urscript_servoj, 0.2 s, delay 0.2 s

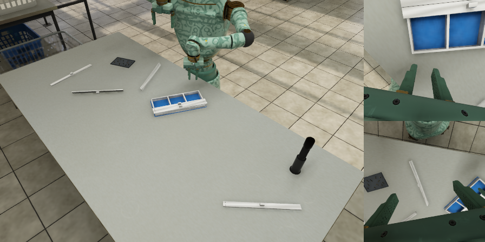R joints 135 34 -90 115 -97 116 -137, 395 -111 324, 0 0 -100, 0 100 0, 110. L joints 98 32 -87 92 121 -109 117, 551 151 112, 0 0 -100, 37 -93 0, 30. Torso joints 229. Base. Camera 1703 614 965, -65 -30 -70, -42 91 -1
servoj([2.3602, 0.5900, -1.5749, 2.0041, -1.6901, 2.0279, -2.3825]) # right
rq_move(0) # right
servoj([1.7066, 0.5620, -1.5253, 1.6002, 2.1102, -1.9089, 2.0337]) # left
rq_move(186) # left
set_torso([0.229])
set_base([0.000, 0.000, 0.0000])

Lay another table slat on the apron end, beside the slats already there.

servoj([2.3597, 0.5937, -1.5752, 2.0055, -1.6904, 2.0274, -2.3844]) # right
servoj([1.7075, 0.5589, -1.5263, 1.5980, 2.1111, -1.9101, 2.0351]) # left
set_base([-0.035, -0.097, 0.1568])
